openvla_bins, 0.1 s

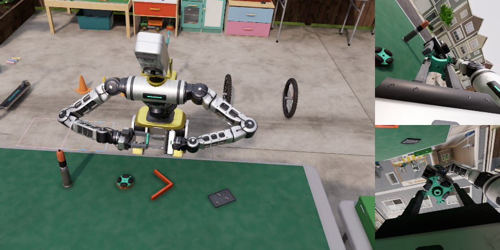R -199 74 1635, 99 10 -4, 10 -62 78, 73. L -182 75 1635, -100 -9 4, 9 -99 12, 37. Base. Camera 1286, 5 -78 -62

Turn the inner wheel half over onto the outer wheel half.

128 128 128 128 128 128 156 128 128 128 128 128 128 120 128 128 128
